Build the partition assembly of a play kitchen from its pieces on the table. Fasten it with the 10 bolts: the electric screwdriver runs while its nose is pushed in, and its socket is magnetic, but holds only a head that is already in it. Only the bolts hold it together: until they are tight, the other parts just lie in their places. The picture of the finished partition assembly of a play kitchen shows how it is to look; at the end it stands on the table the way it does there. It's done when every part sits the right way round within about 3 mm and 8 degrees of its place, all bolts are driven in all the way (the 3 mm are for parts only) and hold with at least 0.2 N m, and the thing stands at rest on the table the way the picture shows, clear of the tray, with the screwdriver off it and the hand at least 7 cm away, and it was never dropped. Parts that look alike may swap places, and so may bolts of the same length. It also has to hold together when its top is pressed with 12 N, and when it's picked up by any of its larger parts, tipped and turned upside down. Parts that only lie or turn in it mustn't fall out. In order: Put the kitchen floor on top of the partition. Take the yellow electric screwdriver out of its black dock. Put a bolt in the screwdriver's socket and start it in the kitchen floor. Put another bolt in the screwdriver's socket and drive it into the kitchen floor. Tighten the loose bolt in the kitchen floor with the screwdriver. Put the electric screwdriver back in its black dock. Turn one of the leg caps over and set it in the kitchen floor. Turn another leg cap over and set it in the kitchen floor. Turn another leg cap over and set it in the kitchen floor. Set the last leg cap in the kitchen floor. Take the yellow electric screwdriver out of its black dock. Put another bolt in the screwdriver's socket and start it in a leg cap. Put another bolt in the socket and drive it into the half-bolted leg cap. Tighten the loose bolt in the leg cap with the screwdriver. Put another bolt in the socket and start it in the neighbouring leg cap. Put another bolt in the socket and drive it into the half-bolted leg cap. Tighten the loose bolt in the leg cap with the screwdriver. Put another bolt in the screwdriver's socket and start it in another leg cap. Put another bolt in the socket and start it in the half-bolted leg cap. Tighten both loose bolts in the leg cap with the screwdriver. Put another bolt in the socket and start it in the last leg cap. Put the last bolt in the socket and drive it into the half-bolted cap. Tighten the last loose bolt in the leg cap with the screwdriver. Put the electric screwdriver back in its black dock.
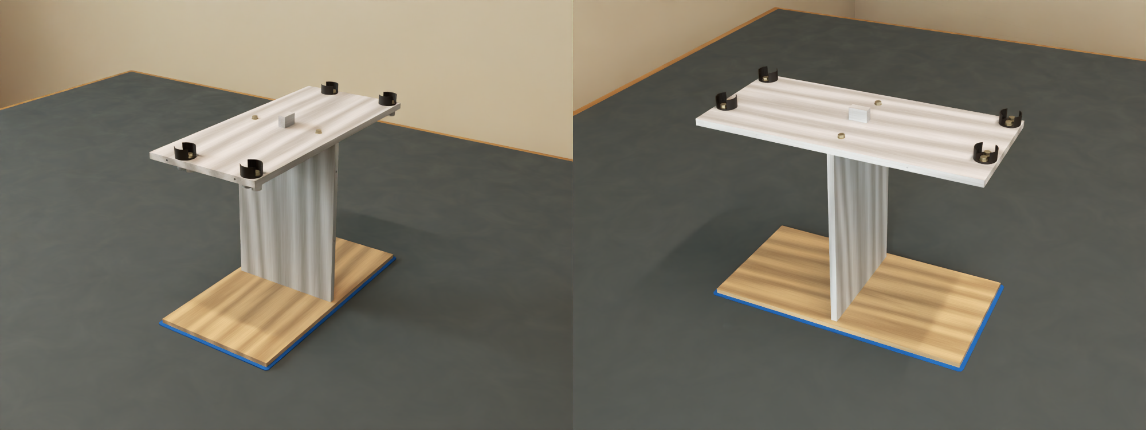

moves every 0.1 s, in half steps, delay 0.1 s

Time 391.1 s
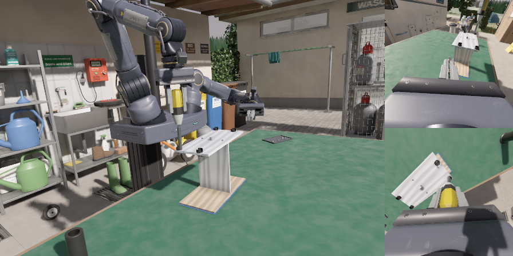C513 R483532438500600500409500459033e425442480 L555556513470520407405500531002e560546645

L498492494
hold
hold
hold
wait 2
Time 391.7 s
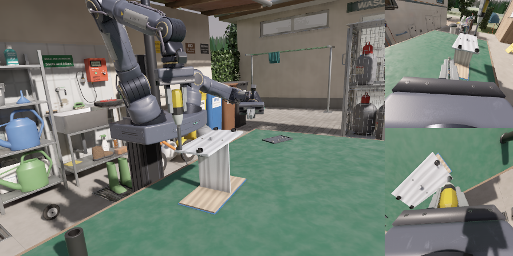C513 R483532438500600500409500459033e425442480 L555555513470520407405500530002e561546644

L498498501
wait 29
R496496502
R496484502
R500472504
R506456510500498500500
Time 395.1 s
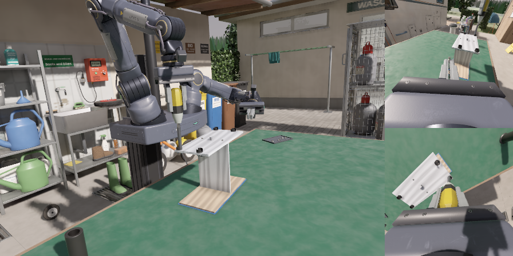C513 R483530438500600500409500459033e424442481 L555555512470520407405500530002e561546644

R524450527500492500500
R542456545500486500500e504492500
R556462559500478500500
R566466566500468500500
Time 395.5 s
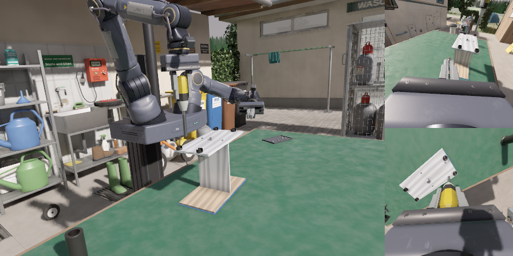C513 R491521446500600500414499450033e425440482 L555555513470520407405500530002e560545644

R570472571500462500500
R573472574500460500500
R569476575502462499500
R567478574502462499500
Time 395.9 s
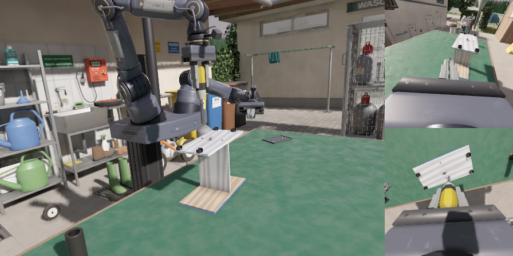C513 R506516461499600500431499428033e432441480 L555555513470520407405500530002e560545644

R569482575502462499500
R570486577500462500500
R571488579500462500500e566520482
R575488578499460498500
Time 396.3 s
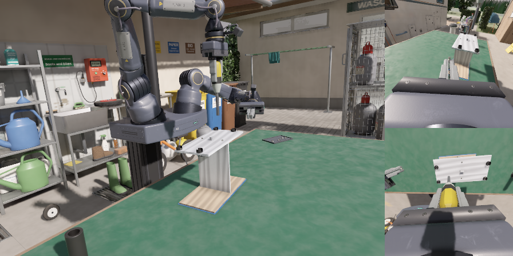C513 R522513477499600500454499411033e444444476 L555555513470520407405500530002e560545644

R574490576502462499500
R569490574502462499500
R572492577501460497500
R571494575499462498500
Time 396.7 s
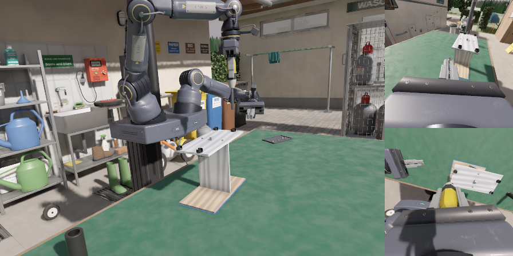C513 R538511493499600500481500402033e461449477 L555555513470520407405500530002e560545644

R569500574500466500500
R564506567500472500500
R550516555499480498500e564530519
R535522538501488497500
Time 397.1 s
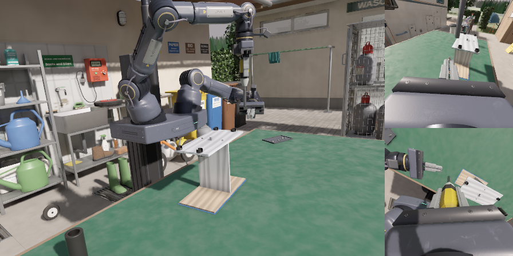C513 R552513508499600500502500400033e478455482 L555555513470520407405500530002e560545644

R516524519
R504524505
R496518500
R496506500500500500500
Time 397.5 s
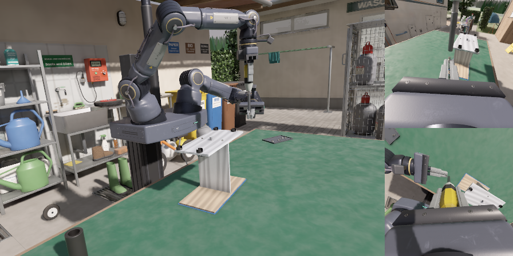C513 R554519510500600500504500400033e481457482 L555555513470520407405500530002e560545644

R496498500
hold
hold
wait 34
R500500504
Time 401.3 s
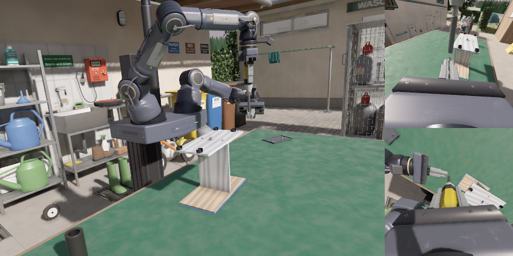C513 R554519510499600500504500400033e481457482 L555555513470520407405500530002e560545644

R500502511
R501502513
R499500509
R500500504
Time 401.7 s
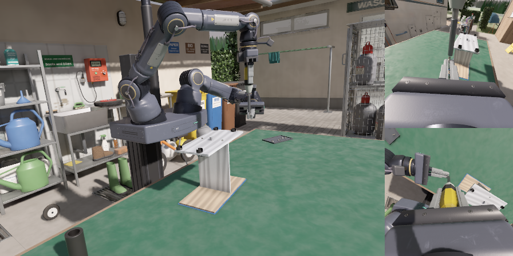C513 R555520512499600500504500400033e482457483 L555555513470520407405500530002e560545644

R499502503
R498502501
hold
R496498500
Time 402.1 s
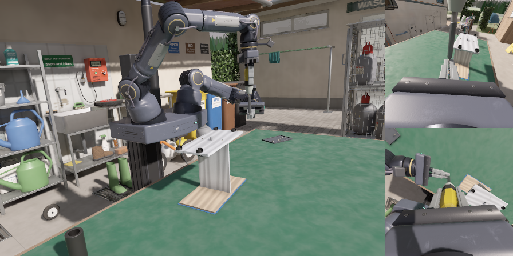C513 R555521513500600500504500400033e482458483 L555555513470520407405500530002e560545644

hold
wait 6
R498498501500508500500
R498498501500528500500
R498500501500546500500
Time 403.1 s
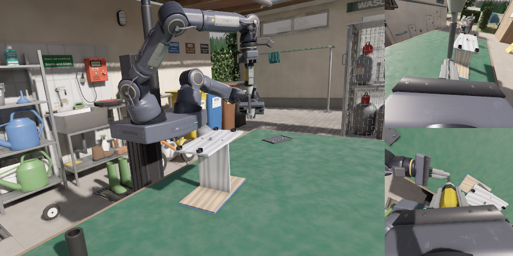C513 R555521513499600500500500400033e482457484 L555555513470520407405500530002e560545645

R500500500500558500500
R498500496500564500500
R496498495500566500500 L496496500497500499500
R492498497499564498500e493490505
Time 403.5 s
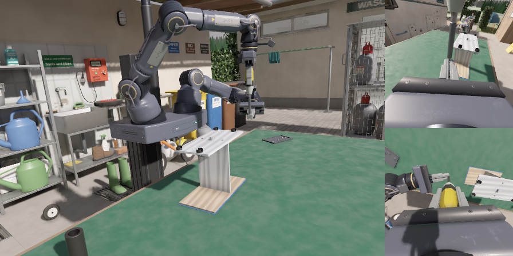C513 R555521512499600500458500409033e482455487 L555555513470520407405500530001e560545644

R492498501499562498500
R494500502498552501500 L498496501500500500500
R499500503498540501500
R498502501500522500500
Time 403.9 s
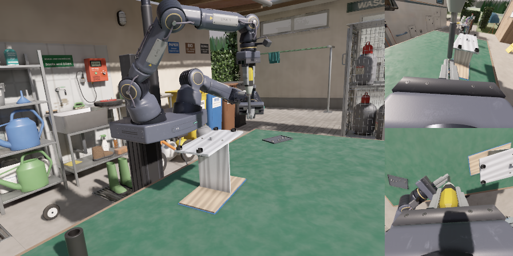C513 R555521513499600500425500434033e481453489 L555555513470520407405501531001e560545645

R497502497500496500500
R497502497500468500500
R497502497500438500500
R497502499500422500500
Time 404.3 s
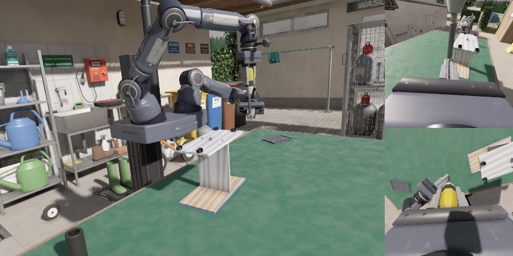C513 R555521513499600500431500427033e481454488 L555555513470520407405501530002e560545645

R496502500500418500500e507518480 L496496500
R496500500500442500500
R496500500500490500500
R497500499500508500500
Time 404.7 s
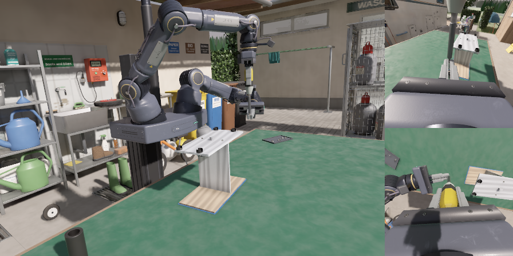C513 R555521512499600500470500405033e482456485 L555555513470520407405501530002e560545645

R497500499500474500500
R497500499500438500500
R496500500500424500500
R496500500500428500500
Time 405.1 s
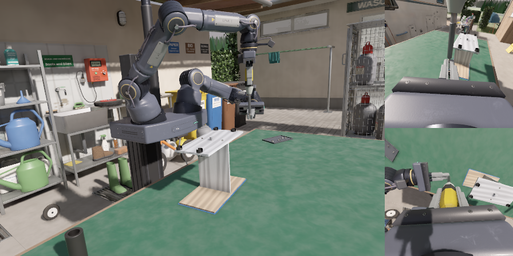C513 R555521513499600500493500400033e482457484 L555555513470520407405501530001e560545645

R496500500500434500500e504516483
R496500502500458500500
R496502502500500500500
R496502502500530500500
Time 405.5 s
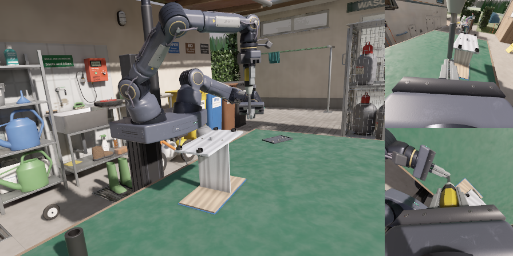C513 R555521513499600500529500404033e483459482 L555555513470520407405501530001e560545645

R496500500500536500500
R497500499500528500500
hold
R498500501500504500500
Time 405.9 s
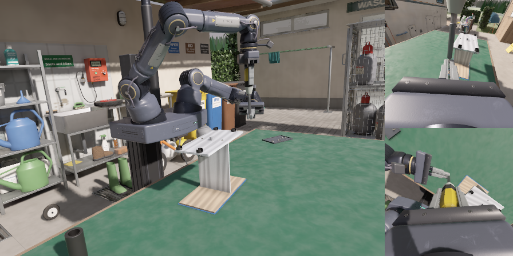C513 R555521513499600500508500400033e483458483 L555555513470520407405501530002e560545645

hold
hold
R496500500
hold
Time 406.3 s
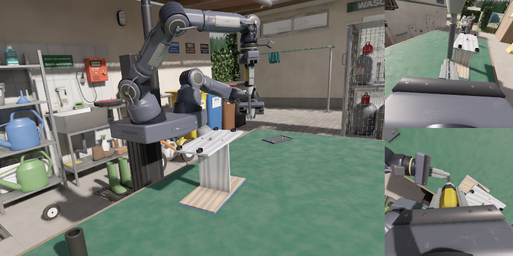C513 R555521513499600500508500400033e483458484 L555555513470520407405501530002e560545645

hold
R498500501500504500500
R496498502500522500500
R496498502500540500500
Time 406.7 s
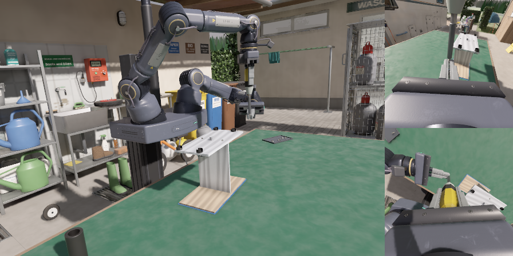C513 R555521513499600500501500400033e483457484 L555555513470520407405501530001e560545645

R497498499502554499500
R498498496502562499500
R498498494500568500500e496494506
R494498496499566498500
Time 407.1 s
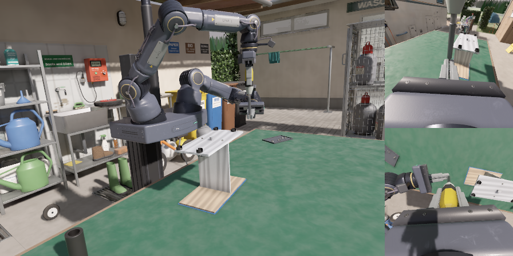C513 R555521512499600501459500409033e482456486 L555555513470519406405501530002e560545645

R491498499499562498500
R493498503498558501500
R497498503498546501500
R501498502500528500500
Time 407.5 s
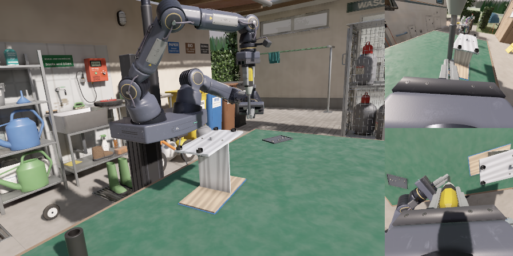C513 R555521513500600500426500432033e481453488 L555555513470519407405501531002e560546645

R499498498500504500500
R497498497500478500500
R497498497500448500500
R497498499500426500500e508518482
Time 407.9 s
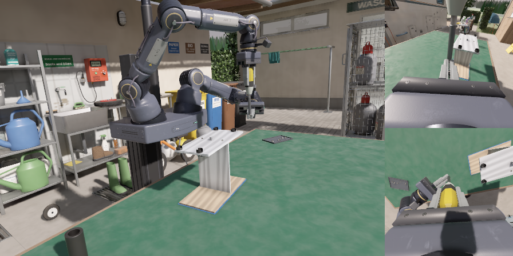C513 R555522512499600500436500423033e481454488 L555555513470519406405501530002e560546645

R498498501500418500500
R498498501500432500500
R496498502500478500500
R496498500499512498500
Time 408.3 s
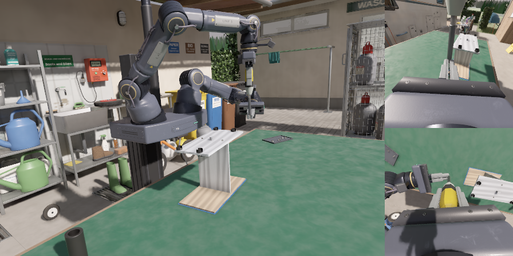C513 R555522513499600500473500404033e482456485 L555555513470519406405501530002e560546645

R496498500499490498500
R497498499500450500500
R498498501500428500500
R498498501500424500500e508518482
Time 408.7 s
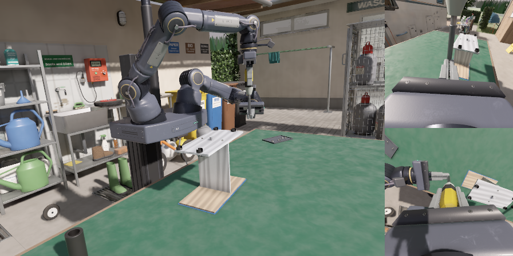C513 R555522513499600500499500400033e483457484 L555555513470519406405501530001e560546645

R496498502502432499500
R496498500502450499500
R496498500500490500500
R496498500500524500500
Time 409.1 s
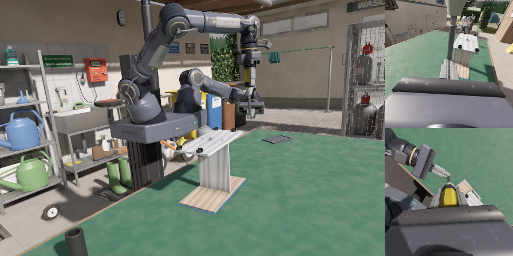C513 R555522513499600500532500405033e483459482 L555555513470519406405501530001e560545645

R497498499500536500500
R497498499500530500500
R496498500500518500500
R496498500
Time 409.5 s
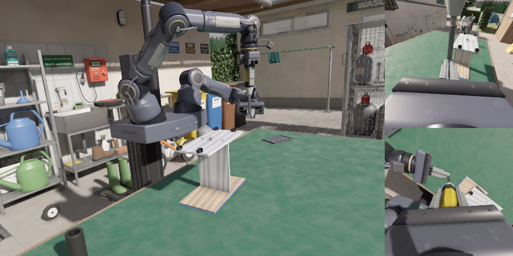C513 R555522513499600500512500401033e483458483 L555555513470519406405501530002e560546645

hold
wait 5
R497496499
hold
R496494500
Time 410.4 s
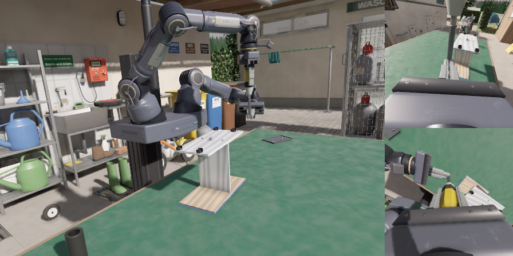C513 R555522512499600500511500401033e483458483 L555555513470519406405501530002e560546645

hold
hold
hold
hold
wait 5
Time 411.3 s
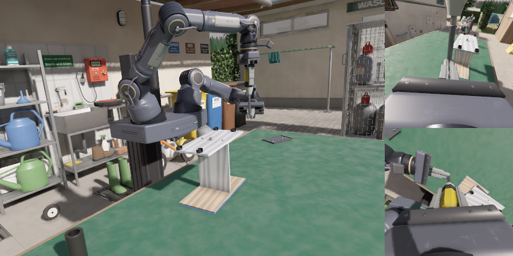C513 R555522513499600500511500401033e483458483 L555555513470519406405501530002e560546645

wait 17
L497500499500500500515
L497500499500500500508
hold
hold
hold
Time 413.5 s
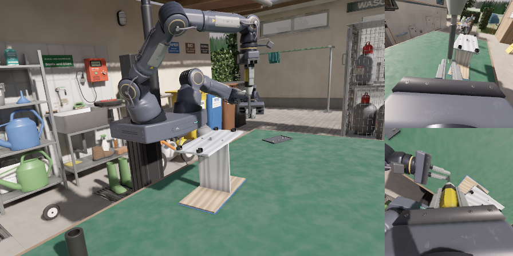C513 R555521512499600500511500401033e483458483 L555555513470519406405500530010e560546644

hold
R498494501 L497500503
R498482501 L502502514
R495470498 L508506529502500499500
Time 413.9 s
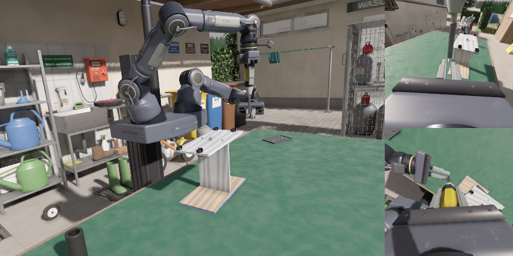C513 R555520513499600500511500401033e483458483 L555556514470519406405501530010e559547646

R486464486499502498500 L517510547504500498500
R477464470499508498500 L526516563509500494500
R463470446500516500500 L539524575517502489500e480464547
R450476425500526500500 L550532581526502485500
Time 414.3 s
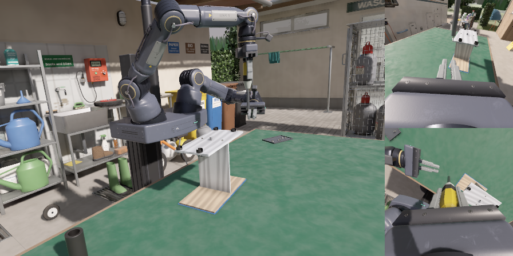C513 R551514507500600500505500400033e477454481 L561559527471526408405502531010e553544654

R441482414500534500500 L555534583534504482500
R438484411500540500500e429480468 L557534587537504479500
R438490411500542500500 L559534586539504478500
R437494409500544500500 L561536585540506477500
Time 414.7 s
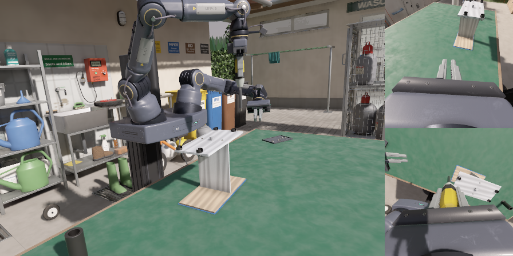C513 R539511488500600500478500403033e462450475 L574567545474552419406507534010e552528661

R438494411500542500500 L561538585541508479500
R438496411498542501500 L564538588541506479500
R438496411498542501500 L565538590539506480500
R438498411500542500500 L564538588539508480490
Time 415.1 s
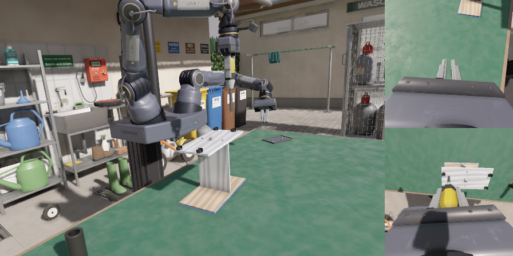C513 R527511470500600500449500414033e449446474 L587575563481576438409510541010e554515662

R435500410500542500500e452496494 L563540587542510481500
R437502413500542500500 L560540584542510481500
R439504413500542500500 L561542585540508482500
R442508411500542500500 L562542589541508483500
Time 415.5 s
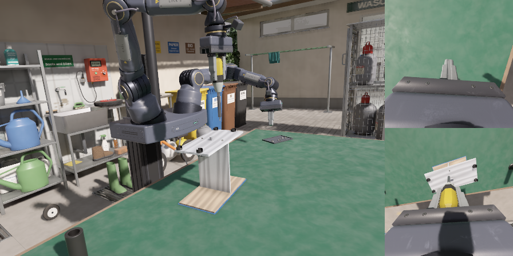C513 R514512451500600500425500434033e439445473 L600584581489593465414509550000e557507658

R442512409498542501500 L563542587543510483500
R441516414498538501500 L562544583541510483500
R444522421500530500500 L558546578535508486500
R455526436500522500500 L549548568527506491500
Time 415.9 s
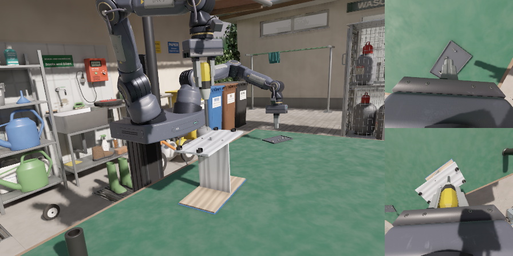C513 R502516433500600500410500456033e435446472 L614593599497600492418502557000e561505652

R470532458500512500500 L536546546517504493500
R484532481 L518542523507502497500
R491528495 L506532509
R496522500 L499522503
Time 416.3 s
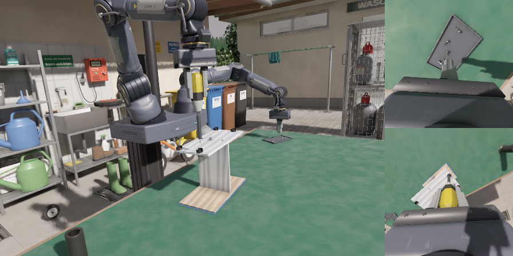C513 R498523427500600500408500461033e435448469 L619602605499600500419499559000e564509649

R498512501 L497510499
R498502501500502500500
hold
hold
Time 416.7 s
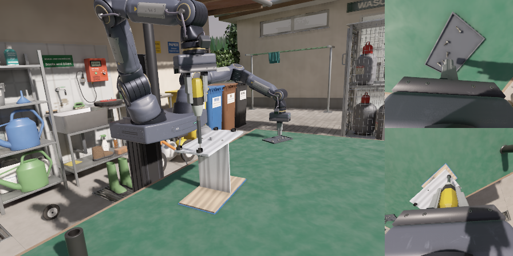C513 R499525427500600500408500462033e435448469 L619604605500600500419500559000e564510649

hold
hold
hold
hold
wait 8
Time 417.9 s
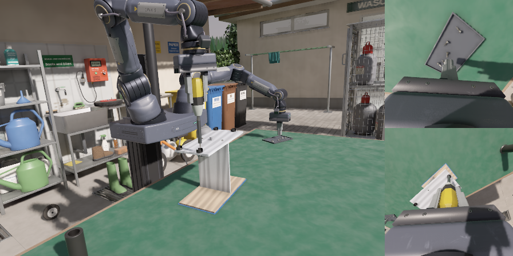C513 R499525427500600500408500462033e435448469 L619604605500600500419500559000e564510649

hold
hold
hold
hold
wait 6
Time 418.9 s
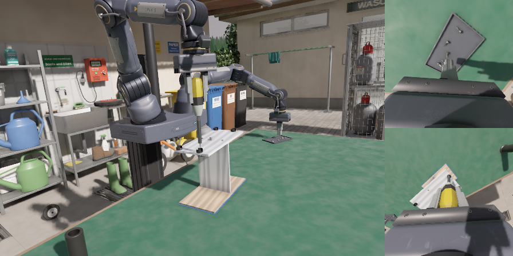C513 R499525427500600500408500462033e435448469 L619604605500600500419500559000e564510649

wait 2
R495502504
R495508509
R493512509
R493510505e493504494
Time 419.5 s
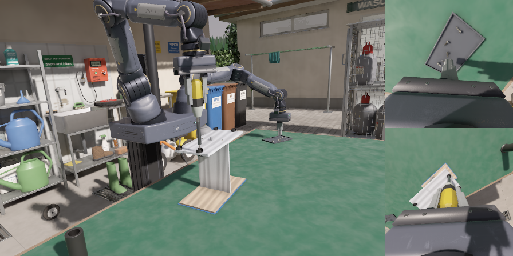C513 R498527428500600500408500462033e435448469 L619604605500600500419500559000e564510649

R494508502
R498506501
R498504501
hold
